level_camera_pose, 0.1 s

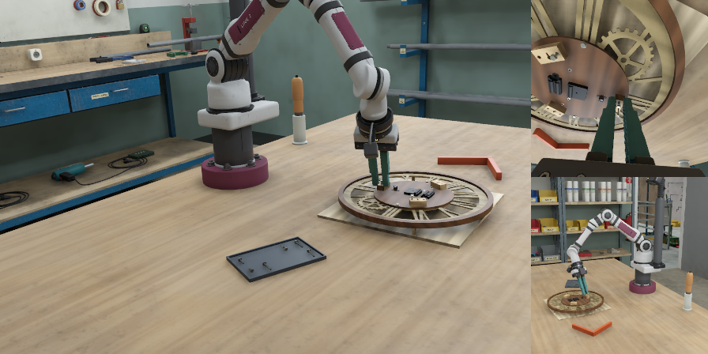R 222 372 1060, 16 90 40, -92 0 38, 10. Camera 428, -2 31 95, 100 6 0
R555593515516590540408500538010

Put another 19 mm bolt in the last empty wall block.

R555589515516590539408500538010
